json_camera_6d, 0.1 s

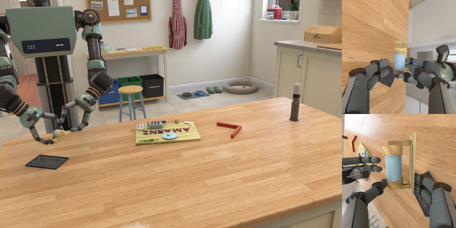R -468 82 1224, 64 63 45, -52 78 -35, 47, tips 0 -32 145, 12 33 146, -12 33 146. L -413 41 1221, -52 78 -35, -63 -63 -45, 42, tips 0 30 146, 12 -29 146, -12 -29 147. Base. Camera 617, -4 -94 -34
{"right": {"position": [-0.468, 0.082, 1.224], "rotation": [0.574, 0.008, -0.819, -0.517, 0.779, -0.355], "gripper": 0.047, "thumb": [0.000, -0.032, 0.145], "index": [0.012, 0.033, 0.146], "middle": [-0.012, 0.033, 0.146]}, "left": {"position": [-0.413, 0.041, 1.221], "rotation": [0.574, 0.012, -0.819, -0.634, -0.626, -0.454], "gripper": 0.042, "thumb": [0.000, 0.030, 0.146], "index": [0.012, -0.029, 0.146], "middle": [-0.012, -0.029, 0.147]}, "base": [0.000, 0.000, 0.000]}

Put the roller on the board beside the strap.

{"right": {"position": [-0.468, 0.082, 1.224], "rotation": [0.574, 0.007, -0.819, -0.517, 0.779, -0.355], "gripper": 0.033, "thumb": [0.000, -0.002, 0.134], "index": [0.012, 0.008, 0.139], "middle": [-0.012, 0.008, 0.139]}, "left": {"position": [-0.416, 0.047, 1.219], "rotation": [0.574, 0.012, -0.819, -0.635, -0.625, -0.454], "gripper": 0.042, "thumb": [0.000, 0.030, 0.146], "index": [0.012, -0.029, 0.146], "middle": [-0.012, -0.029, 0.147]}, "base": [0.000, 0.000, 0.000]}
